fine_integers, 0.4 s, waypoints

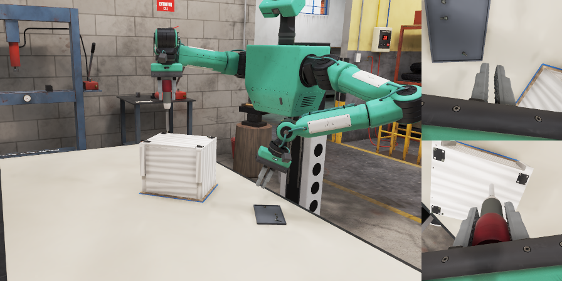R 649 -23 375, -1 1 -100, 88 -47 -1, 36. L 468 306 99, 26 -27 -93, 72 -59 37, 9. Base. Camera 1371 1210 559, -58 -78 -24, -80 60 2
64910,-2274,37475,-26798,-16164,-21,3603,46819,30634,9942,25157,11742,1705,890,0,0,0

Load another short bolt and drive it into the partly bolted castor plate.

70878,-5107,36513,-27528,-14988,-43,2673,47842,37929,6087,29536,9309,5218,945,-2,-1,0
